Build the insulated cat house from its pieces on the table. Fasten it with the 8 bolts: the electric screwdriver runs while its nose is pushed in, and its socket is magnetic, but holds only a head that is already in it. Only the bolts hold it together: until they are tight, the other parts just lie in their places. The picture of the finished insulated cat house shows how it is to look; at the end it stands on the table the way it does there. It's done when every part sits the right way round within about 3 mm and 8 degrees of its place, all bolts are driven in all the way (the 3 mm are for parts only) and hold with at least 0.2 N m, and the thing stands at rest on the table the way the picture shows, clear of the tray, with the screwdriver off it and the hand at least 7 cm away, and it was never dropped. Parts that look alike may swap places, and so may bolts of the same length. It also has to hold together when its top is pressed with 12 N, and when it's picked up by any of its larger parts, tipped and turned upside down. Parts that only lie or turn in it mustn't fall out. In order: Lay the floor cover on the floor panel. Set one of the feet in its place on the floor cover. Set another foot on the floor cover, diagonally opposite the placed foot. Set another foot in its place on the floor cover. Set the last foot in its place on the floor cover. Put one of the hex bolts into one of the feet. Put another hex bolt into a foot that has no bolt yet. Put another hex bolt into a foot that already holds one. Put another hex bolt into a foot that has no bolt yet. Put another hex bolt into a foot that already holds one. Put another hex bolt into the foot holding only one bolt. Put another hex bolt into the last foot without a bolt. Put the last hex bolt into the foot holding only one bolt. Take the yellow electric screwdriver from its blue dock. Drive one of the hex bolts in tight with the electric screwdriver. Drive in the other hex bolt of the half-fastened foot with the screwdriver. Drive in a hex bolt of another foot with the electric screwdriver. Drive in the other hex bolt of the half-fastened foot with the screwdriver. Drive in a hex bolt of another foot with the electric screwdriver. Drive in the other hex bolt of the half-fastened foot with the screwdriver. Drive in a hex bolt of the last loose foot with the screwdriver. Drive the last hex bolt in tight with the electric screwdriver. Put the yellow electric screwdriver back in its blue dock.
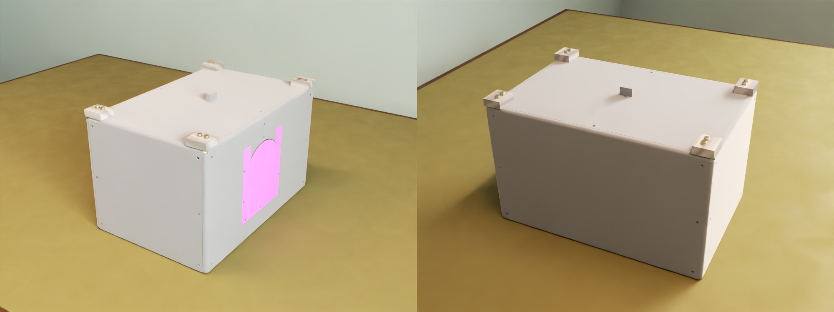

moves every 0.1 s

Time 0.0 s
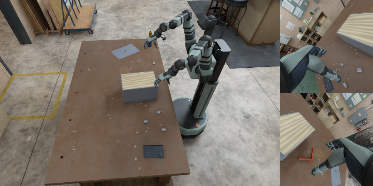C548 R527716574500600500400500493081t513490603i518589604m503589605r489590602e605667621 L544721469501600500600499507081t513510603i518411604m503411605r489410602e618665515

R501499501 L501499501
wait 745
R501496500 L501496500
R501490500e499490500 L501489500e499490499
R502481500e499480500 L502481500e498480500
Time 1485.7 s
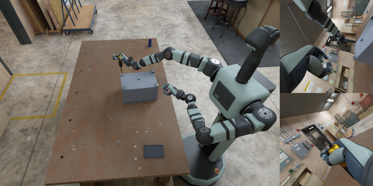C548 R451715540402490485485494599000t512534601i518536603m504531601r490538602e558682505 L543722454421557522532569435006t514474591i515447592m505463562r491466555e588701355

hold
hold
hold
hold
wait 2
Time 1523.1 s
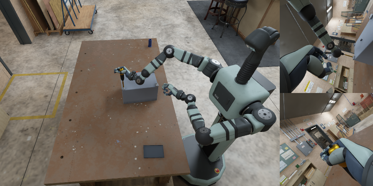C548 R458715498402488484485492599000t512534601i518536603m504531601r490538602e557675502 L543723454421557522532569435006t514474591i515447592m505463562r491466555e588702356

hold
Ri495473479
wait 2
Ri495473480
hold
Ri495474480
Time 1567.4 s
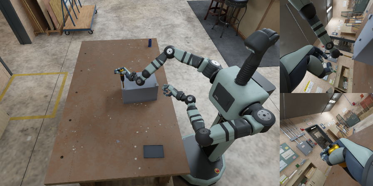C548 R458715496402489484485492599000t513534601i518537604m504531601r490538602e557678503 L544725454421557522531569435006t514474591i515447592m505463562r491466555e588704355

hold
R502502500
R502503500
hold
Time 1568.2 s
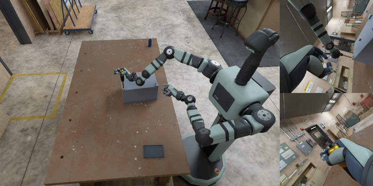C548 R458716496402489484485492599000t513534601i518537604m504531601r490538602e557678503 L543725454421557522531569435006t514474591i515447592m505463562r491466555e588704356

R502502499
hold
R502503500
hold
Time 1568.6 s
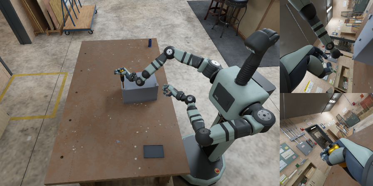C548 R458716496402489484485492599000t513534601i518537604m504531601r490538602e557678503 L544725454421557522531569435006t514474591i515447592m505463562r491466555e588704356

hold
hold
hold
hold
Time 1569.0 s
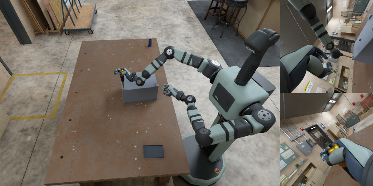C548 R458716496402489484485492599000t513534601i518537604m504531601r490538602e557678503 L543725454421557522531569435006t514474591i515447592m505463562r491466555e588704356

Re500509503
hold
R502503500
hold
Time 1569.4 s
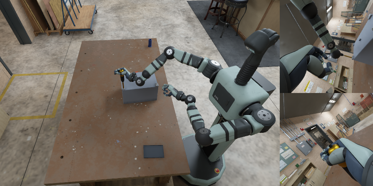C548 R458716496402489484485492599000t513534601i518537604m504531601r490538602e557680504 L543725454421557522531569435006t514474591i515447592m505463562r491466555e588704356

hold
hold
hold
R502503500
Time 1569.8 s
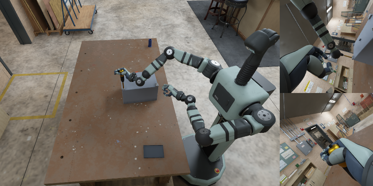C548 R458716496402489484485492599000t513534601i518537604m504531601r490538602e557680504 L543725454421557522531569435006t514474591i515447592m505463562r491466555e588704356

hold
hold
hold
hold
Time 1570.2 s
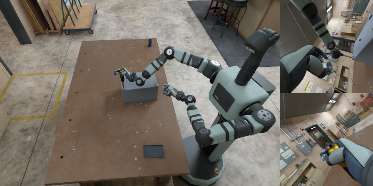C548 R458717496402489484485492599000t513534601i518537603m504531601r490538602e557680504 L543725454421557522531569435006t514474591i515447592m505463562r491466555e588704356

R502503500
hold
hold
hold
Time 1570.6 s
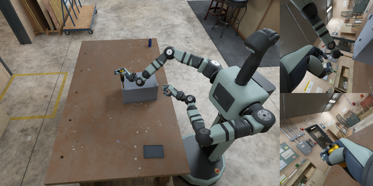C548 R458717496402489484485492599000t513534601i518537603m504531601r490538602e557680504 L544725454421557522531569435006t514474591i515447592m505463562r491466555e588704356

R501503499
hold
hold
hold
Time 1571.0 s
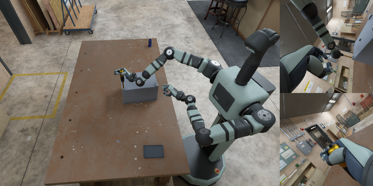C548 R458717496402489484485492599000t513534601i518537603m504531601r490538602e557680504 L544725454421557522531569435006t514474591i515447592m505463562r491466555e588704356

hold
hold
R502503500
hold
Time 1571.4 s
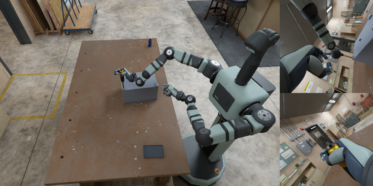C548 R458717496402489484485492599000t513534601i518537603m504531601r490538602e557680504 L544725454421557522531569435006t514474591i515447592m505463562r491466555e588704356

hold
hold
hold
hold
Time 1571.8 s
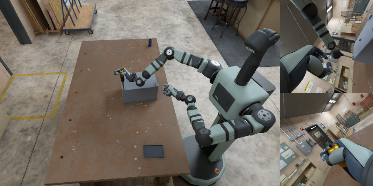C548 R458717496402489484485492599000t513534601i518537603m504531601r490538602e557680504 L543725454421557522531569435006t514474591i515447592m505463562r491466555e588704356

hold
hold
R502503500
hold
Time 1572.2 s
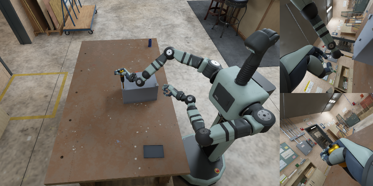C548 R458717496402489484485492599000t513534601i518537603m504531601r490538602e557680504 L544725454421557522531569435006t514474591i515447592m505463562r491466555e588704356

hold
hold
hold
hold
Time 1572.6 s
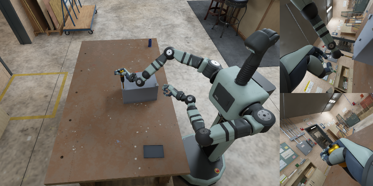C548 R458717496402489484485492599000t513534601i518537603m504531601r490538602e557680504 L543725454421557522531569435006t514474591i515447592m505463562r491466555e588704356

hold
Ri495473480
R502503500
hold
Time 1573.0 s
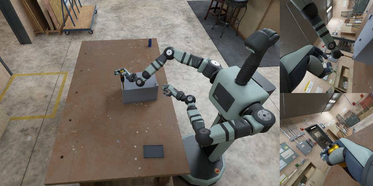C548 R458718496402489484485492599000t513534601i518537604m504531601r490538602e557680504 L544725454421557522531569435006t514474591i515447592m505463562r491466555e588704356

hold
R501502499
hold
hold
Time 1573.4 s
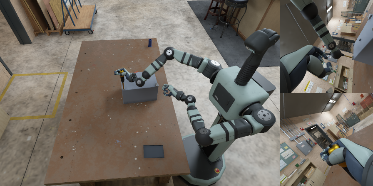C548 R458718496402489484485492599000t513534601i518537604m504531601r490538602e557681504 L543725454421557522531569435006t514474591i515447592m505463562r491466555e588704356

R502503500
hold
hold
hold
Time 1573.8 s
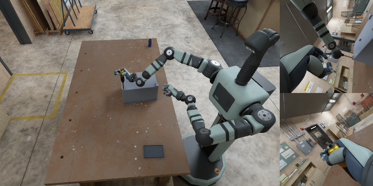C548 R458718496402489484484492598000t513534601i518537604m504531601r490538602e557680504 L544725454421557522531569435006t514474591i515447592m505463562r491466555e588704356

hold
hold
hold
hold
Ri495473480
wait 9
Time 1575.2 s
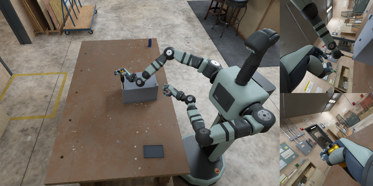C548 R458718496402489484485492599000t513534601i518537604m504531601r490538602e557681504 L544725454421557522531569435006t514474591i515447592m505463562r491466555e588704356

hold
hold
hold
hold
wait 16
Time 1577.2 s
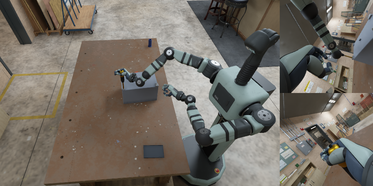C548 R458718496402489484485492599000t513534601i518537604m504531601r490538602e557681504 L544725454421557522531569435006t514474591i515447592m505463562r491466555e588704356

hold
hold
hold
hold
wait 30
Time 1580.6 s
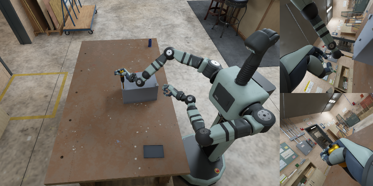C548 R458718496402489484485492599000t513534601i518537603m504531601r490538602e557681504 L544725454421557522531569435006t514474591i515447592m505463562r491466555e588704356

hold
hold
hold
hold
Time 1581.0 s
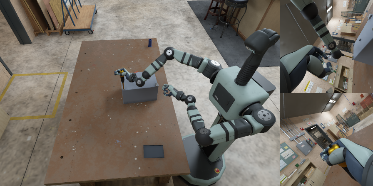C548 R458718496402489484485492599000t513534601i518537604m504531601r490538602e557681504 L544725454421557522531569435006t514474591i515447592m505463562r491466555e588704356

hold
hold
hold
hold
Ri495473480
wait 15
Ri495473480
hold
hold
hold
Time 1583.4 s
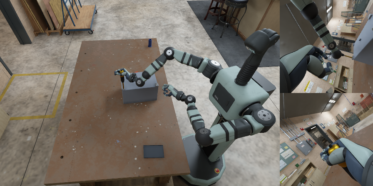C548 R458718496402489484485492599000t513534601i518537604m504531601r490538602e557681504 L544725454421557522531569435006t514474591i515447592m505463562r491466555e588704356

hold
hold
hold
hold
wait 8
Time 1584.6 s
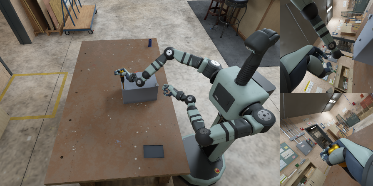C548 R458718496402489484485492599000t513534601i518537604m504531601r490538602e557681504 L544725454421557522531569435006t514474591i515447592m505463562r491466555e588704356

hold
Rt506518492
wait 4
R502501499
R502498499
R502495500
